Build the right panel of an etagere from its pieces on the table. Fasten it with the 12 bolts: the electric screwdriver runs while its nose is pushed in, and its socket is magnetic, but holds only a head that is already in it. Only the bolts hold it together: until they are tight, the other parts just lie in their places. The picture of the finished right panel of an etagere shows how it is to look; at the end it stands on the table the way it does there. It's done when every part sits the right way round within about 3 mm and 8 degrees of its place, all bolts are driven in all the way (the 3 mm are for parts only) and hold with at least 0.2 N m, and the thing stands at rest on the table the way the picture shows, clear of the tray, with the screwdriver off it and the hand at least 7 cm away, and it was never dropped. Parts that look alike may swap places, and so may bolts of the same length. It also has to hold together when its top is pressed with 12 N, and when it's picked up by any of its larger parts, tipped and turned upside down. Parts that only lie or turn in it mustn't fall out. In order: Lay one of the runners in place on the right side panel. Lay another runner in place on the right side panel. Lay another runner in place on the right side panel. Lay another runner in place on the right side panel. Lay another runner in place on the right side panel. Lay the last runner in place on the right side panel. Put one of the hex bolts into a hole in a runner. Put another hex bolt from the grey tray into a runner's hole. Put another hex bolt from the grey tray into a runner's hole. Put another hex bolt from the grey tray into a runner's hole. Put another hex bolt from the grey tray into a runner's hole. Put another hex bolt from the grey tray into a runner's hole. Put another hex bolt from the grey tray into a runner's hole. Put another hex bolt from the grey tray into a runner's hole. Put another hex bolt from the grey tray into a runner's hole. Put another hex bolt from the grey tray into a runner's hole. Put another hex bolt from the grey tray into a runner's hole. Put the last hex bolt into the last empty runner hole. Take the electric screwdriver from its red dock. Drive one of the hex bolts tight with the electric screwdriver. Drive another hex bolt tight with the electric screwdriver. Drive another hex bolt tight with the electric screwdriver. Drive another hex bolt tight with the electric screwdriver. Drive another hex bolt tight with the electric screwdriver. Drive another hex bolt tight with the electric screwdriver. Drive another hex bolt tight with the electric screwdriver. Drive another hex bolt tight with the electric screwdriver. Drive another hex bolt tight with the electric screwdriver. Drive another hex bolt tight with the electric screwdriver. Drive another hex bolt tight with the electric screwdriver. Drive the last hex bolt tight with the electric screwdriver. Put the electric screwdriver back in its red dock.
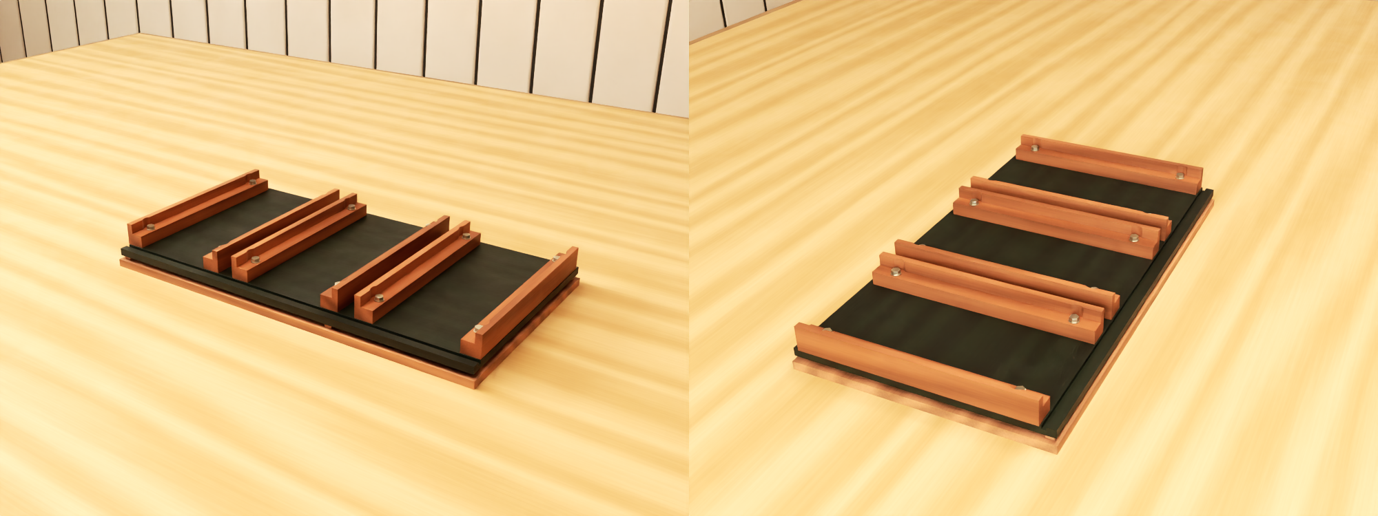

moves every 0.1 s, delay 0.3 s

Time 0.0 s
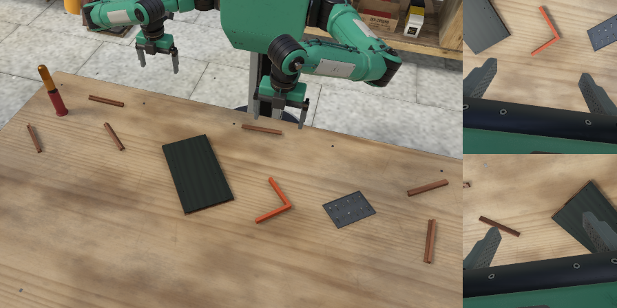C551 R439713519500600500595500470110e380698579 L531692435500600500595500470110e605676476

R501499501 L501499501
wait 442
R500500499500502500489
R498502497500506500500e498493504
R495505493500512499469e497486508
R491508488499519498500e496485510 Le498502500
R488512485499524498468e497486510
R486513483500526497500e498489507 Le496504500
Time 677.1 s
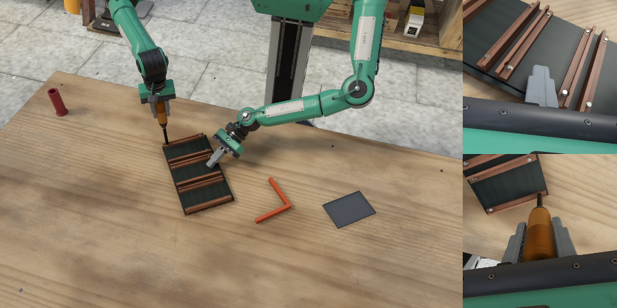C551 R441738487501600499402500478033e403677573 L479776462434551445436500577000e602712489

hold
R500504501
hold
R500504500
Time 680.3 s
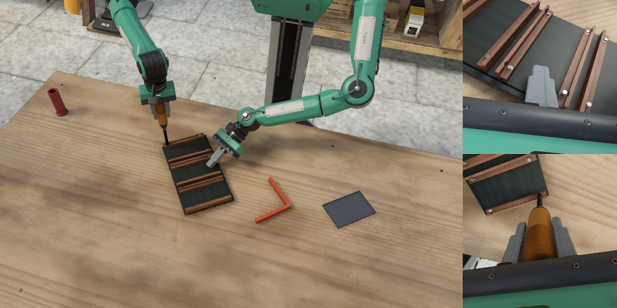C551 R441739487500600500402500478033e404678573 L479776462434551445436500577000e602712489

hold
hold
hold
hold
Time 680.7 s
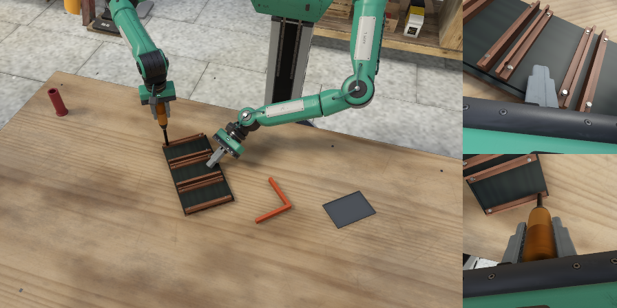C551 R441739487500600500403500477033e404678573 L480776462434551445436500577000e602712489

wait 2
R500503501
R500500501
R500495501
R501490500
R507487503
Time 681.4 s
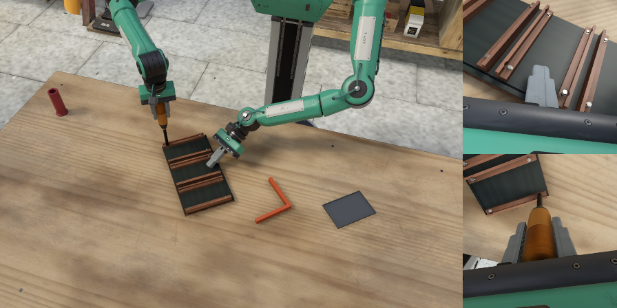C551 R441739487501600500402500478033e404678573 L480776462434551445436500577000e602712489

R517484506
R530488512
R541490515
R545493518
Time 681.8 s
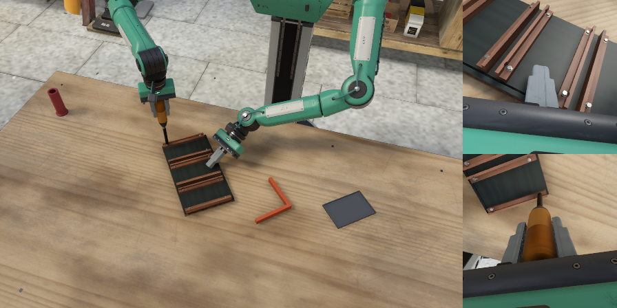C551 R441736488501600499402500478033e403676573 L479776462434551445436500577000e602712489

R543496518
R535498515
R525499511
R518500508
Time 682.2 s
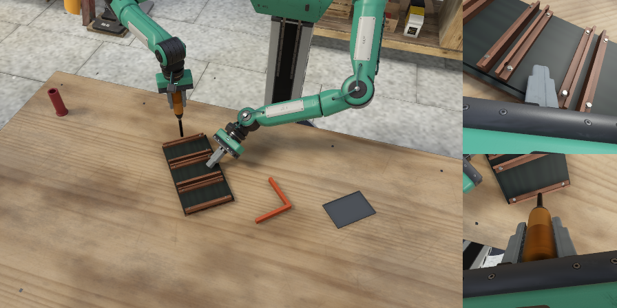C551 R455732493500600499402500478033e404677571 L479776462434551445436500577000e602712489

R514501506
R509500504
hold
R501499500
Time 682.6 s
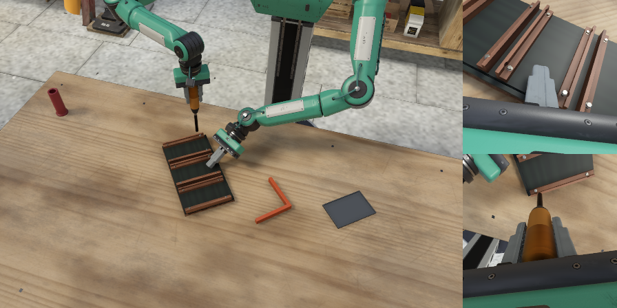C551 R469732499500600499402500478033e406680568 L479776462434551445436500577000e602712489

hold
hold
hold
hold
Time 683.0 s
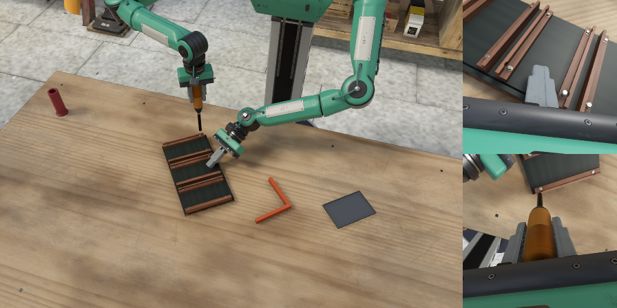C551 R471732500500600499402500478033e407681567 L479776462434551445436500577000e602712489

hold
hold
hold
hold
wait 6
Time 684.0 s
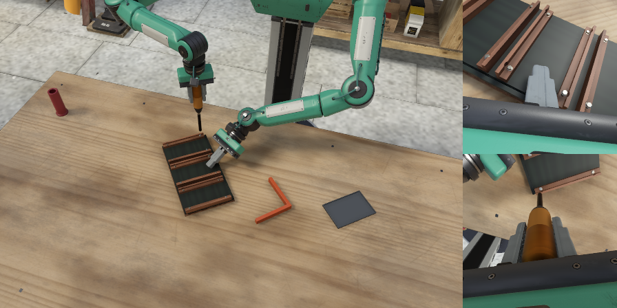C551 R471732500500600500402500478033e407681567 L479776462434551445436500577000e602712489

hold
hold
hold
hold
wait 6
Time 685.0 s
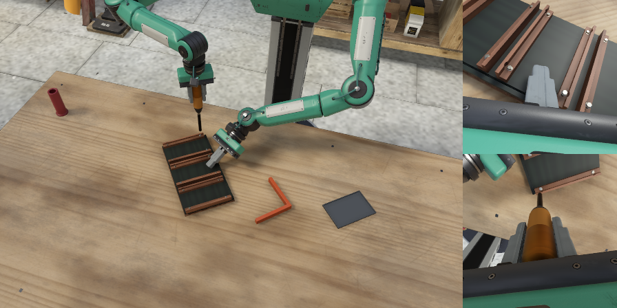C551 R471732500500600500402500478033e407681567 L479776462434551445436500577000e602712489

hold
hold
hold
hold
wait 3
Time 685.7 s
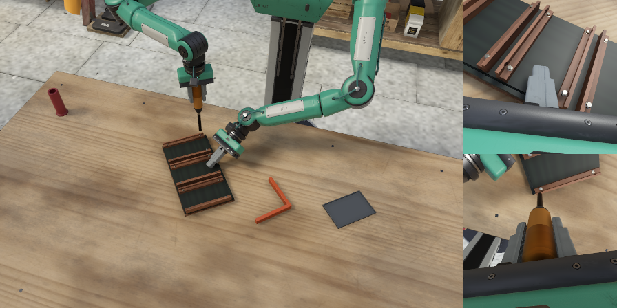C551 R471732500500600500402500478033e407681567 L479776462434551445436500577000e602712489

hold
R500501496
R499504492
R500505493
R501504496
R501503499
R500502500
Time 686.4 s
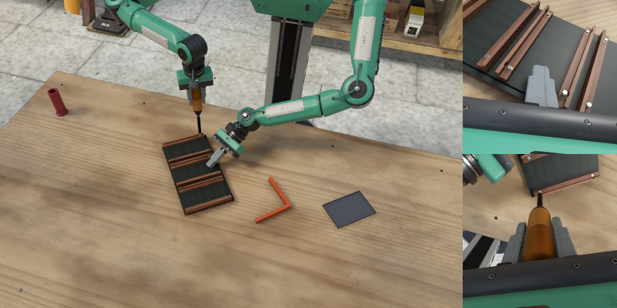C551 R470733499500600500402500478033e407681567 L479776462434551445436500577000e602712489

R500502500
R501502501
R501501502
R500500502
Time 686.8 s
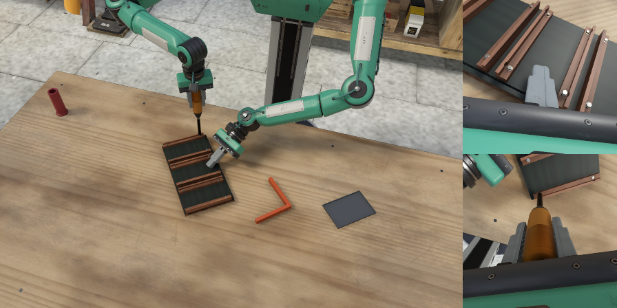C551 R470735498500600500402500478033e408682566 L479776462434551445436500577000e602712489

R500499501
hold
hold
hold
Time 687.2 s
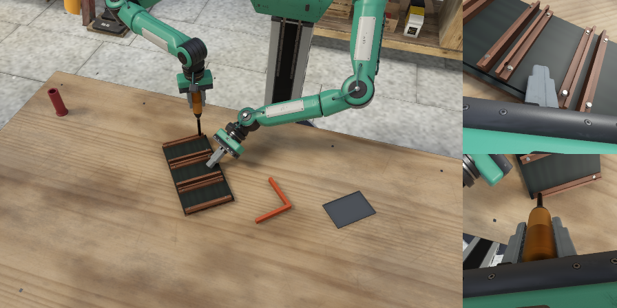C551 R470736498501600499402501478033e407682567 L479776462434551445436500577000e602712489

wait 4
R501500501
R501501501
R501503501
R500504500
R500504500
R501505501
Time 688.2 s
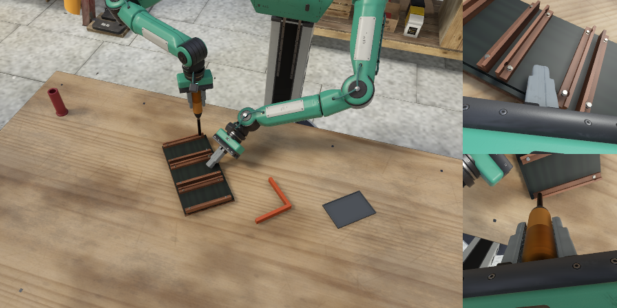C551 R470736498501600499402500478033e407682567 L479776462434551445436500577000e602712489

R501505501
R501505501
hold
hold
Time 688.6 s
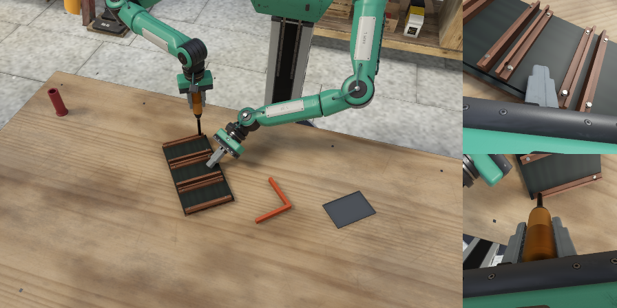C551 R470737498501600499402500478033e407683567 L479776462434551445436500577000e602712489

hold
hold
hold
hold
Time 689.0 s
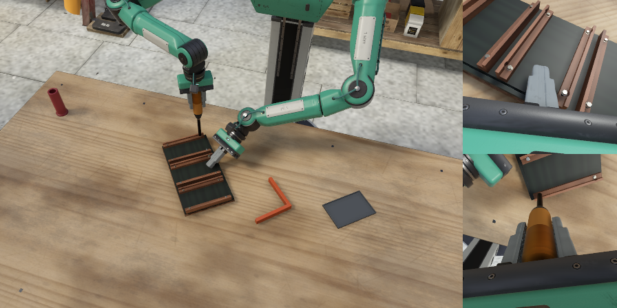C551 R470738498500600499402500478033e408683567 L479776462434551445436500577000e602712489

hold
hold
R500504501
R500505501
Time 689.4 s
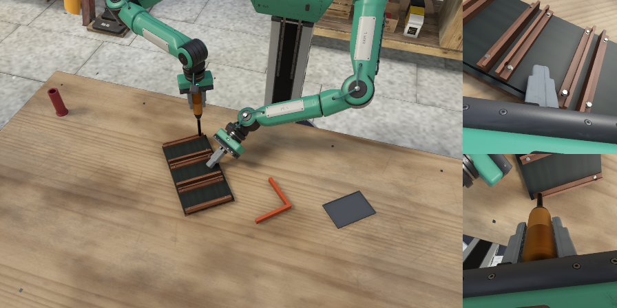C551 R470738498500600499402500478033e408683567 L479776462434551445436500577000e602712489

hold
R501505500
hold
R501505501
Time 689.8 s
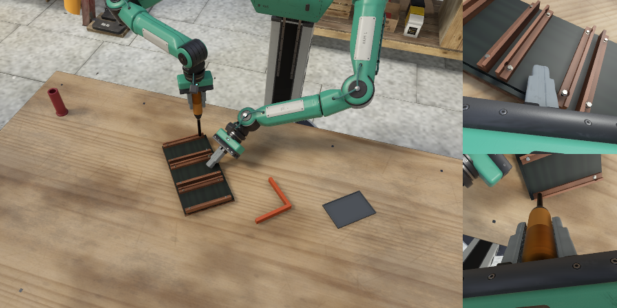C551 R470738498501600499402500478033e407683567 L479776462434551445436500577000e602712489

hold
R500505501
R500505501
hold
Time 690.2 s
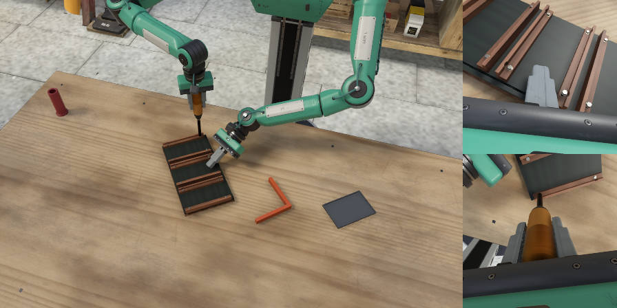C551 R471738498500600499402500478033e408683567 L479776462434551445436500577000e602712489

hold
R501505501
hold
R501505501
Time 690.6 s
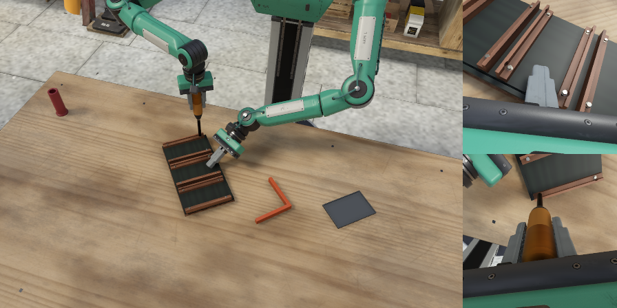C551 R470738498500600499402500478033e408683567 L479776462434551445436500577000e602712489

hold
R500505501
hold
R500505501
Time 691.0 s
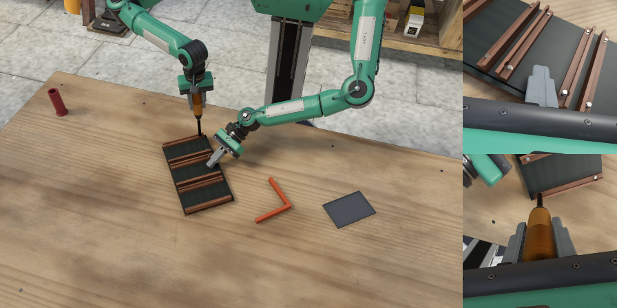C551 R471738498500600499402500478033e408683567 L479776462434551445436500577000e602712489

hold
hold
hold
R500505501
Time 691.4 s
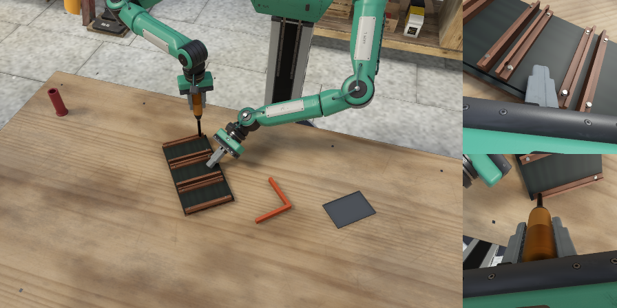C551 R470739498500600499402500478033e408683567 L479776462434551445436500577000e602712489

hold
R501505501
hold
R500506501
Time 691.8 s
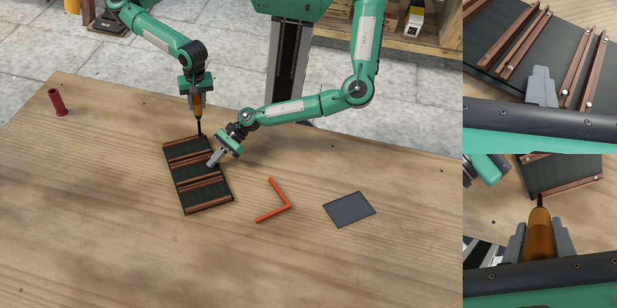C551 R470739498500600499402500478033e408683568 L479776462434551445436500577000e602712489

hold
hold
hold
hold
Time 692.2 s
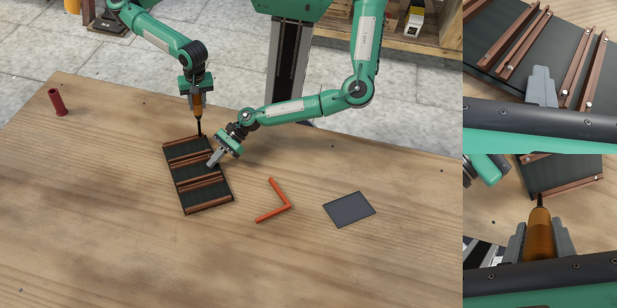C551 R470739498500600499402500478033e408683567 L480776462434551445436500577000e602712489

R501505501
hold
hold
R500505501
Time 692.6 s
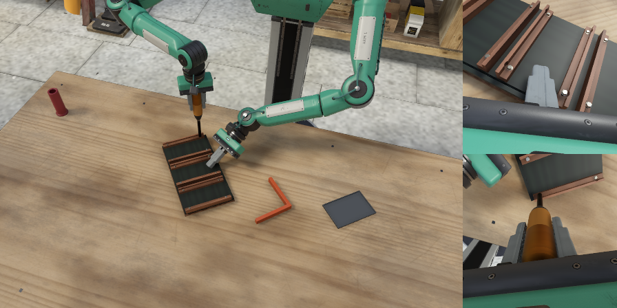C551 R470739498501600499402500478033e408683568 L480776462434551445436500577000e602712489

hold
hold
hold
hold
R500503501
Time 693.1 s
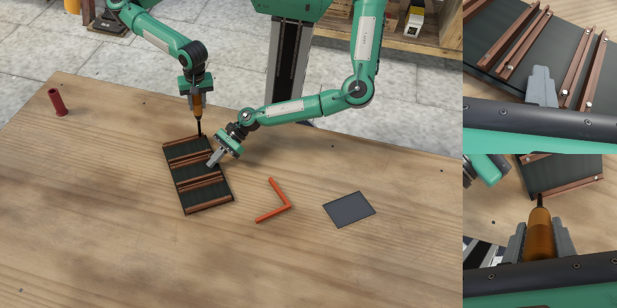C551 R470739498500600499402500478033e408684567 L480776462434551445436500577000e602712489

R500500501
R500495501
R501492500
R502489498
R504486494
R508488484e506496481
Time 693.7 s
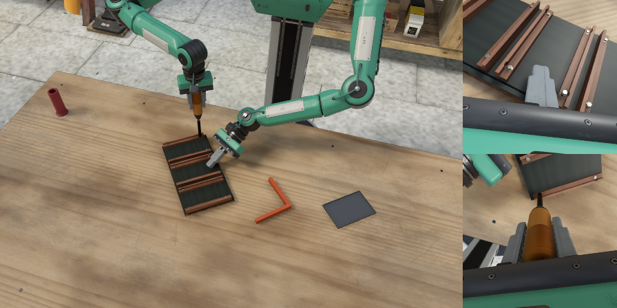C551 R470738498501600499402500478033e407683567 L479776462434551445436500577000e602712489

R512491474
R513493470
R512496472
R509498481
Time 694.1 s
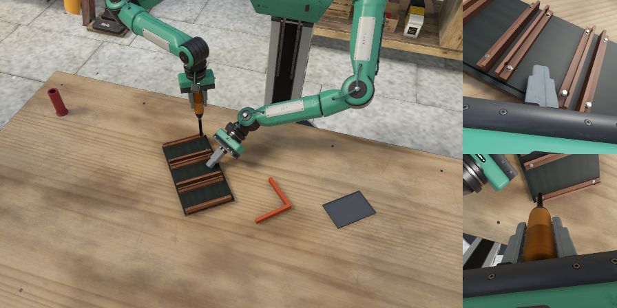C551 R472733494500600500402500478033e409682563 L479776462434551445436500577000e602713489

R507500489
R503500495
hold
hold
